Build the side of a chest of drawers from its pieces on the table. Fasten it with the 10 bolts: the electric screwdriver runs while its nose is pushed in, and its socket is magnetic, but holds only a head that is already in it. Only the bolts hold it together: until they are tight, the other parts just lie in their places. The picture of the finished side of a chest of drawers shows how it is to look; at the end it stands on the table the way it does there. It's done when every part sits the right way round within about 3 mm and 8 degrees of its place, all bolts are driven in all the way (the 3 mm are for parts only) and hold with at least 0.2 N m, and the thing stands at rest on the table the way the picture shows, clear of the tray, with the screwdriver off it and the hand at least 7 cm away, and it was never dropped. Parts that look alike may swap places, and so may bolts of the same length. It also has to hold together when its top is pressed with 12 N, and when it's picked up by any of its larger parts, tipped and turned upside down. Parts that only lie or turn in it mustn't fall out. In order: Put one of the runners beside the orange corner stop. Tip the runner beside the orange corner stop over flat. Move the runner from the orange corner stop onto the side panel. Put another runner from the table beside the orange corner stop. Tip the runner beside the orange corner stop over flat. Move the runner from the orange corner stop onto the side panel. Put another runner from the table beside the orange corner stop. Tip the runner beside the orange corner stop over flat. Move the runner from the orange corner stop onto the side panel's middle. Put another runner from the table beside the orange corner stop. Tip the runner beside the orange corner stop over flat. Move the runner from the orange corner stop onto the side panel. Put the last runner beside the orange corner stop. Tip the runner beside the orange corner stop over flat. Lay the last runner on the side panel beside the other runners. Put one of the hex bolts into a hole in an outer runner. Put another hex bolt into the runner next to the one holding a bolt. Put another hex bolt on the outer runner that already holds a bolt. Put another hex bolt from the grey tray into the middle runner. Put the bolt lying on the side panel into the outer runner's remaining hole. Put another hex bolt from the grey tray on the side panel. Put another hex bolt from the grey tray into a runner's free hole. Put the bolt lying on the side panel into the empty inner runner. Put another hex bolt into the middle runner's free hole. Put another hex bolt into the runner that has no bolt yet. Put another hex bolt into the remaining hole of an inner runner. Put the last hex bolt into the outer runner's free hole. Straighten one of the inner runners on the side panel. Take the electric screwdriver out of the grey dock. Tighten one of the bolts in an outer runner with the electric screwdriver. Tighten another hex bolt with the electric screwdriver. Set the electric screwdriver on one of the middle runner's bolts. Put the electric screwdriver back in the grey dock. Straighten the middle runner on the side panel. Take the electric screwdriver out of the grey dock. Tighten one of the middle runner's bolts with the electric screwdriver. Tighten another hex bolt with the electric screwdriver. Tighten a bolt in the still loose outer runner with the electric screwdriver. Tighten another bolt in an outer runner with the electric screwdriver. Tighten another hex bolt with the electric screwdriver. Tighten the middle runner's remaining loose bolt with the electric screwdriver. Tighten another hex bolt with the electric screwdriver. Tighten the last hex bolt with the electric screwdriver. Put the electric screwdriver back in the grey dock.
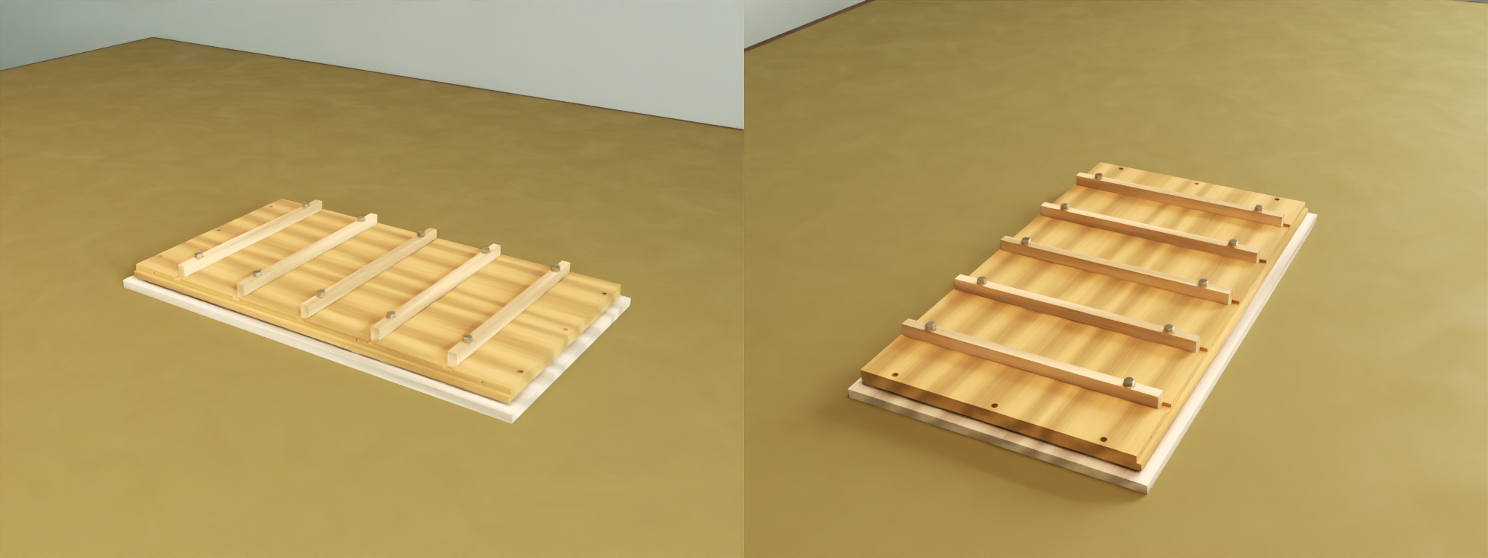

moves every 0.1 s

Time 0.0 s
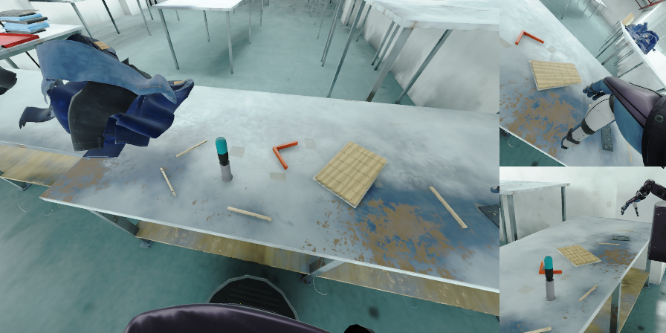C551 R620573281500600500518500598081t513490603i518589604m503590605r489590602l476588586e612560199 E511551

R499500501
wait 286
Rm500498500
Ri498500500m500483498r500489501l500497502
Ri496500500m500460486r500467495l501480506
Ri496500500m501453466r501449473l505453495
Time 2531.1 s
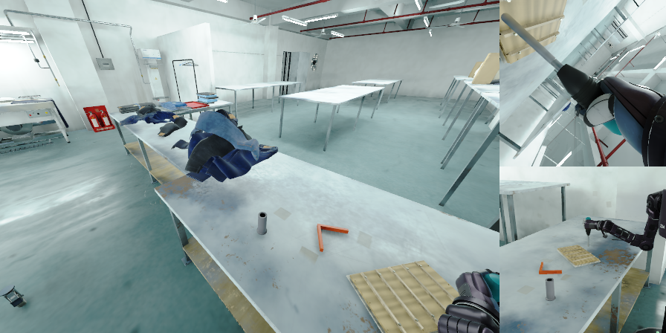C531 R644613298600501492508507599000t514538601i518543603m504539601r491540600l477553591e573631221 E500530

R486496508500492501500
R481493512500488501500
R477491516500485500500
R474492518500483500500
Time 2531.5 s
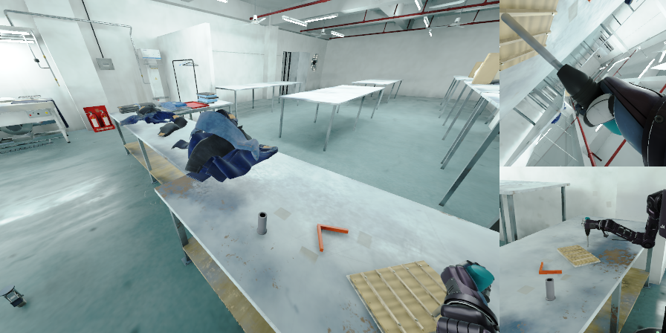C531 R636611304599501510490507599000t514538601i518543603m504539601r491540600l478553591e576629217 E500530

R472492519500481501500
R471492520500480501500l499500500
R471492521500480501500
R473493521500481501500
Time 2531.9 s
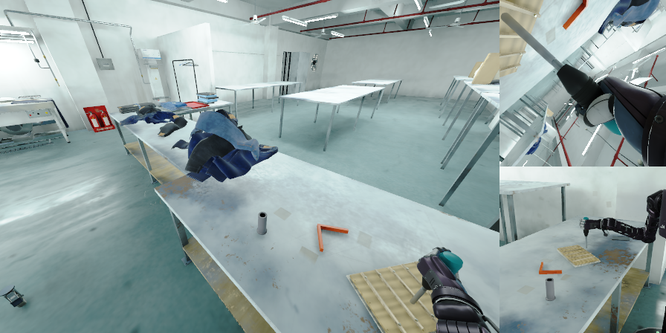C531 R625609312594502534466507594000t514538601i518543603m504539601r491540600l477554591e583623213 E500530

R474493521500481501500l500499500
R474492520500480500500
R473491520500480500500l501499500
R473489521500480501500
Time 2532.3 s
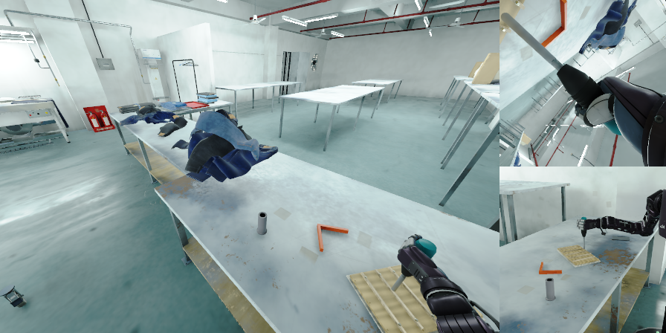C531 R612605322579502561439507579000t514538601i518543603m504539601r491540600l477554591e593615212 E500530

R472489522500480501500
R472490522500480501500
R473491522500480501500
R475491522500480500500
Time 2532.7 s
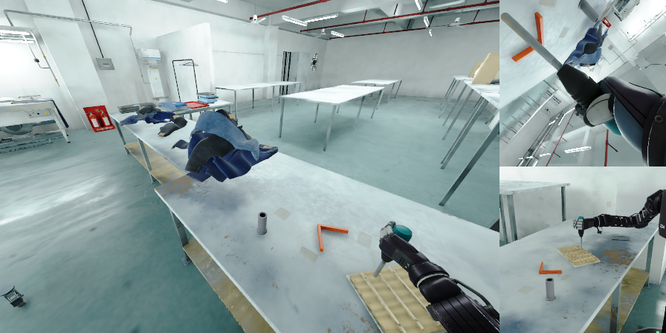C531 R600602332559502581419506559000t514538601i518543603m504539601r491540600l478554592e603604217 E500530

R476491522500480500500
R476491522500480500500l499500500
R476489523500480501500
R475489523499481501500
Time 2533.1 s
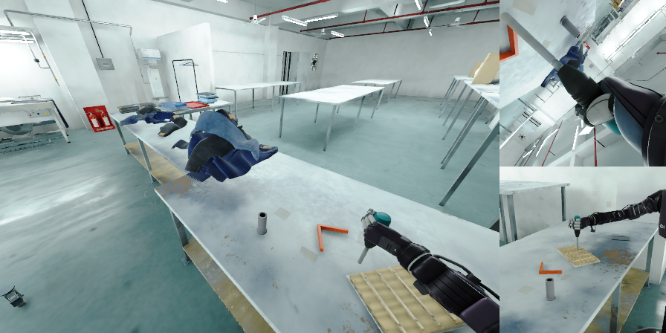C531 R590599341535502594406506534000t514538601i518543603m504539601r491540600l477554592e612591227 E500530

R473491523499481500500l500499500
R472492523500483500500l501499500
R473493522500487500500
R471494523499490500500
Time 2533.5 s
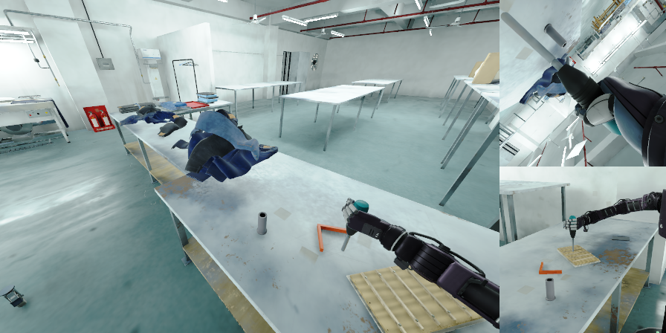C531 R578596351514501599401506514000t514538601i518543603m504539601r491540600l478554592e615582240 E500530

R468495523499493500500t505521489
R463495525500495500500
R459497527
R456497527
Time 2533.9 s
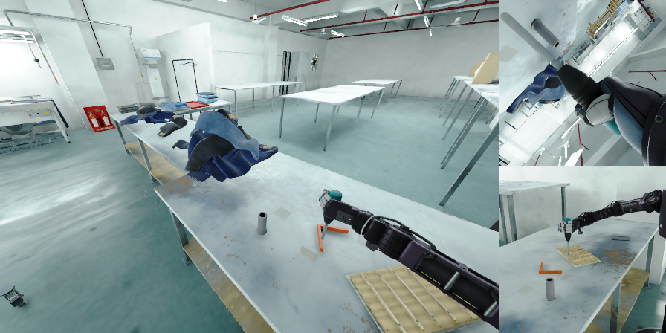C531 R562596362508501600400506508000t514538601i518543603m504539601r491540600l478554592e611584255 E500530

R454499527l499499500
R455499527
R457498528
R457497529l500499500
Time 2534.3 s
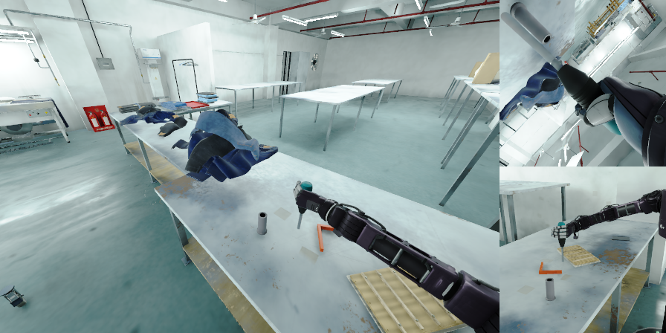C531 R545596373508501600400506508000t514538601i518543603m504539601r491540600l477553592e602588271 E500530

R456497529l501499500
R455497528
R457497528
R459498526l500499500
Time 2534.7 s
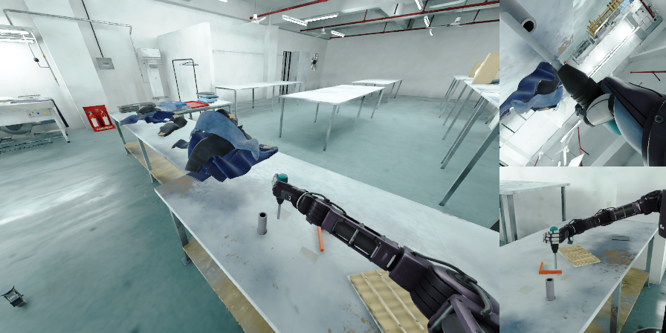C531 R527596386508502600400506508000t514538601i518543603m504539601r491540600l478553592e589591285 E500530

R460498525
R466498520
R473498516
R484499508
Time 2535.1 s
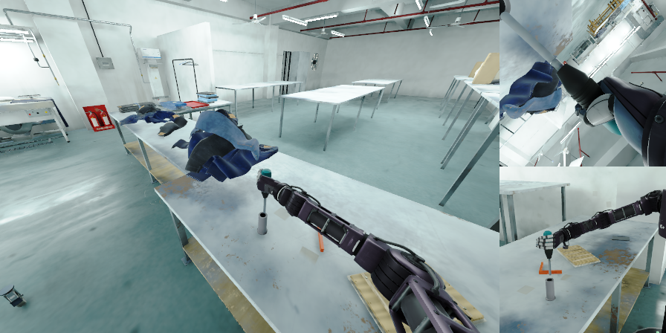C531 R515597394508502600400506508000t514538601i518543603m504539601r491540600l477553592e576591294 E500530

R492498502
hold
R499497499
R499498499499500499500
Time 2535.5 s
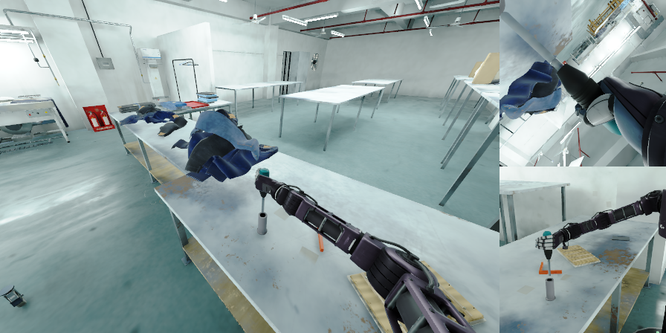C531 R514597394508501600401506508000t514538601i518543603m504539601r491540600l477553592e574592295 E500530

hold
hold
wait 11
R498499499
R499502500
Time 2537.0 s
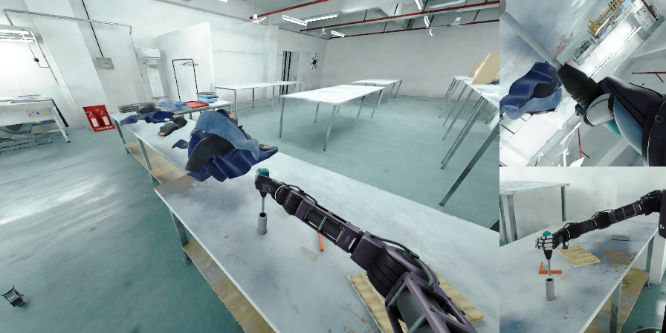C531 R514597394508502600401507508000t514538601i518543603m504539601r491540600l477553592e574591296 E500530

R499506501499500500500
R499509502
R499511501499500499500
R499513500
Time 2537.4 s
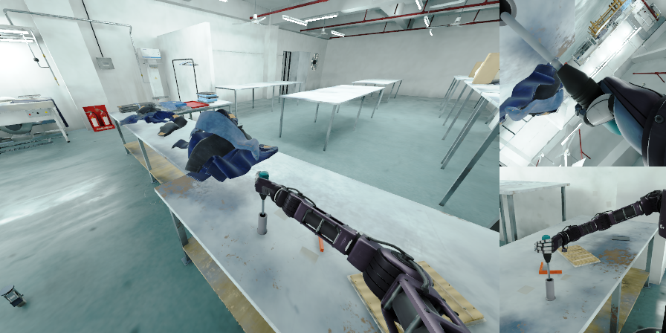C531 R514601395508503600401507508000t514538601i518543603m504539601r491540600l477553592e572593295 E500530

R499515499i498480489
R499517499
R499519499
R499524499
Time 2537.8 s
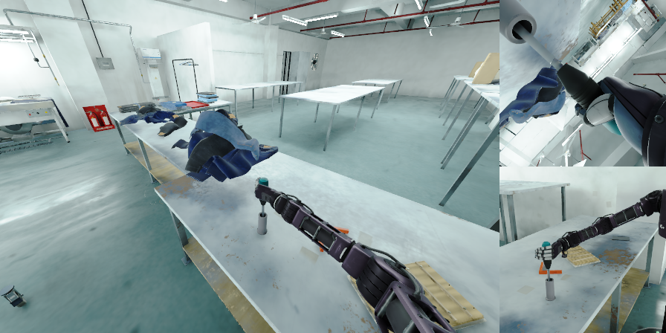C531 R514608395508503600401507508000t515538601i518544604m504539601r491540600l477553592e570597294 E500530

R499526499t505520490
R500527499
R500524499
R499521499i498479488
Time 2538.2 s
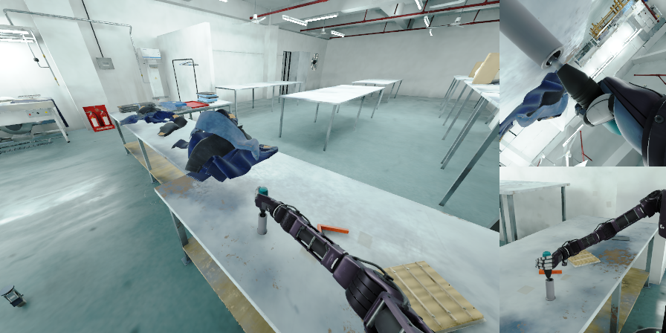C531 R515621396508503600401507508000t515538601i518544604m504539601r491540600l477553592e565604292 E500530

R498514498
R498507498
hold
hold
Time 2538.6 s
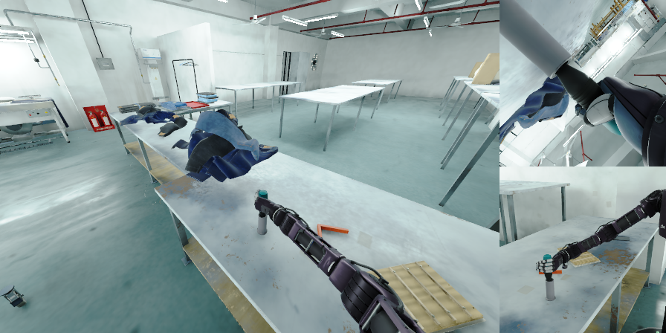C531 R514623396508503600401507508000t514538601i518544604m504539601r491540600l477553592e562606292 E500530

hold
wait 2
R499502499
R499503499
R499504499
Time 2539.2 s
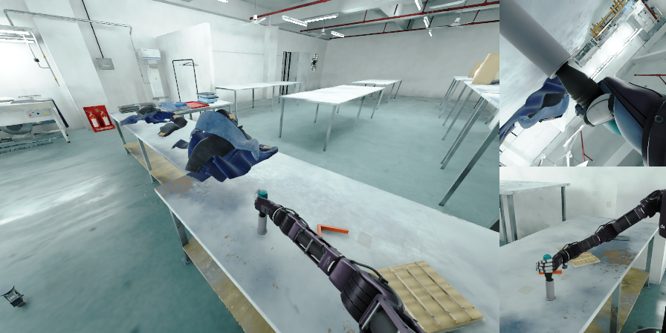C531 R514624396508503600401507508000t514538601i518544604m504539601r491540600l477553592e562606292 E500530

R499506499
R499507499
R499500500499500500500
R499500500500500500500
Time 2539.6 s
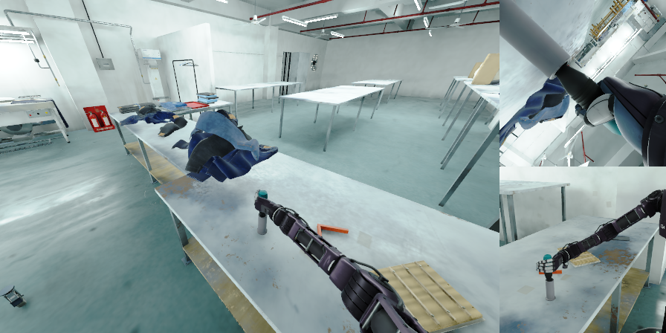C531 R514624396508504600401507507000t514538601i517544604m504539601r491540600l477553592e563606292 E500530

hold
R499500499
R499500499
hold
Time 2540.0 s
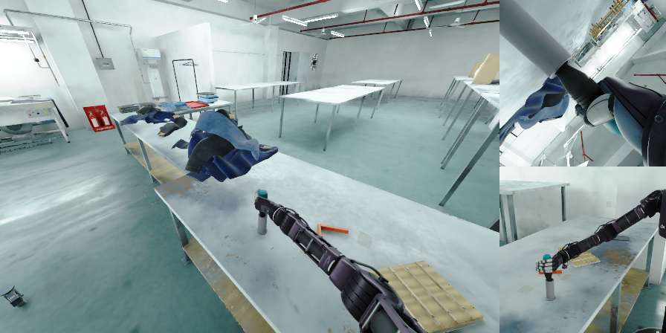C531 R514623396508503600401507507000t514538601i517544604m504539601r491540600l477553592e562606292 E500530

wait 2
R499501499
R499500499
R499499499
R498499500
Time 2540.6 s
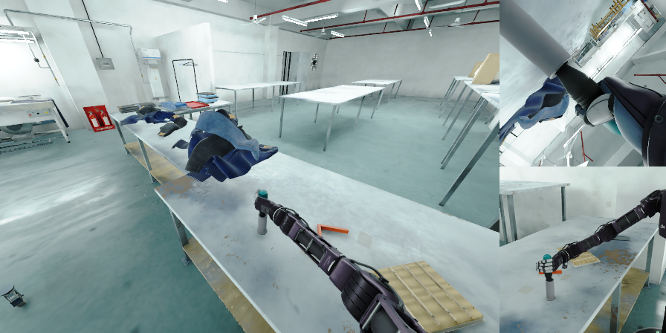C531 R514623396508503600401507507000t514538601i517544604m504539601r491540600l477553592e563606292 E500530

R498498500
R500498500
R500498500501501500500
R500497499t506519490
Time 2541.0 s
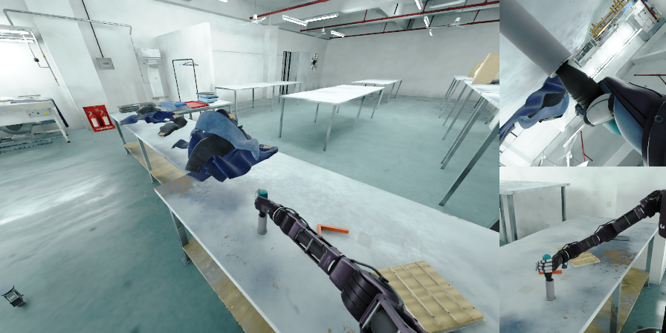C531 R514623396508503600401507508000t514538601i518544604m504539601r491540600l477553592e562606292 E500530

R499497497
R499498498
R499500499
R499501499t505519490
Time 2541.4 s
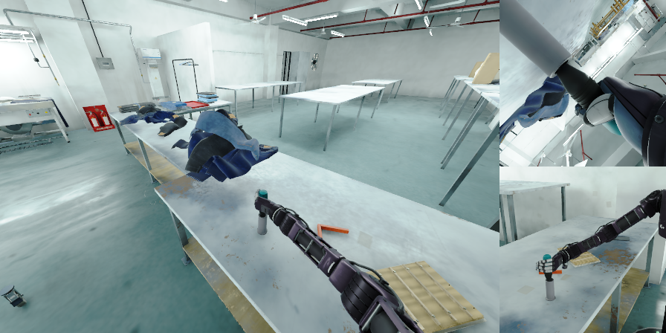C531 R514623396509502600401507508000t515538601i518544604m504539601r491540600l477553592e562607291 E500530

R499502499
R499503499
R500502499
R499501499
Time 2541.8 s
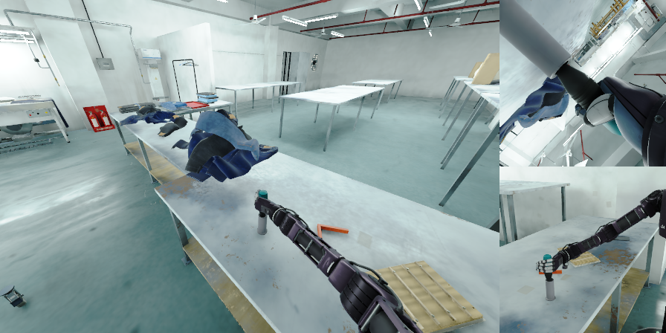C531 R514623396508503600401507508000t514538601i518544604m504539601r491540600l477553592e562607292 E500530

R498500499i498479487
hold
R499499499
R498498499
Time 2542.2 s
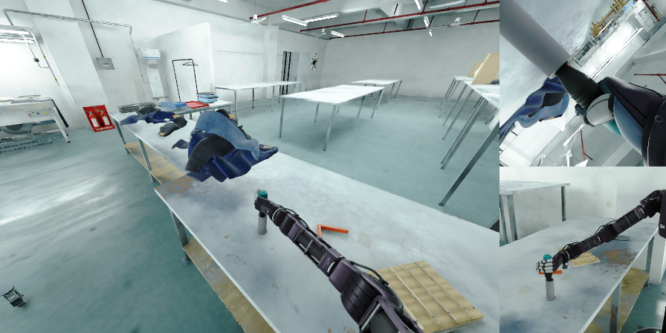C531 R514623396508503600401507508000t514538601i518543603m504539601r491540600l477553592e562607291 E500530

R497499499
R497498499
R498497500
R499499500
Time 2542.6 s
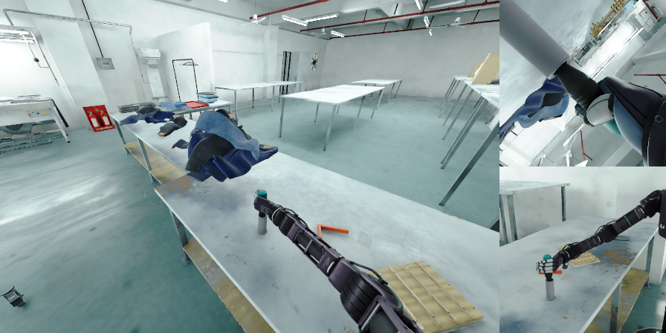C531 R514623395508503600401507508000t514538601i518543603m504539601r491540600l477553592e562607291 E500530

R499500499
R499501498
hold
R498502499l501499500
hold
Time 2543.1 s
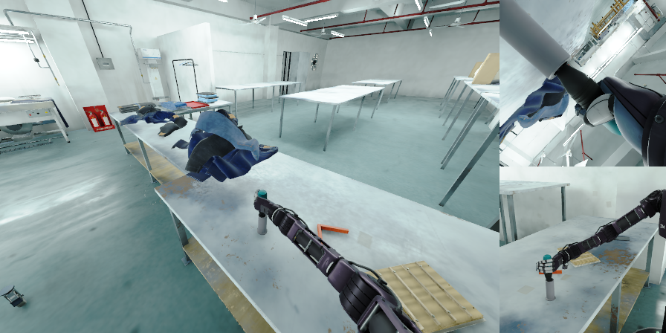C531 R514623396509503600401507508000t514538601i518543603m504539601r491540600l477553592e561607292 E500530

R499502499
R500501500i498480488
R500500501
Rl500499500
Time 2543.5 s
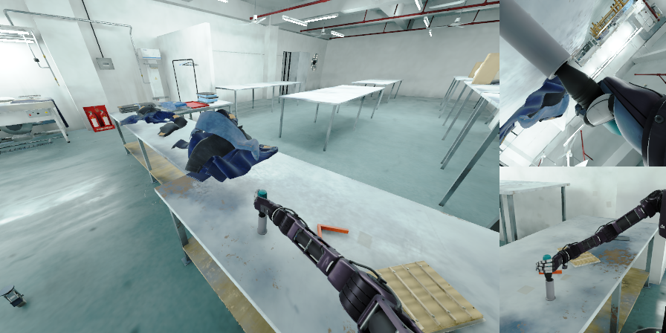C531 R514623396509503600401507508000t514538601i518543603m504539601r491540600l478553592e562606292 E500530

R500498500
hold
R500499499
R500500499
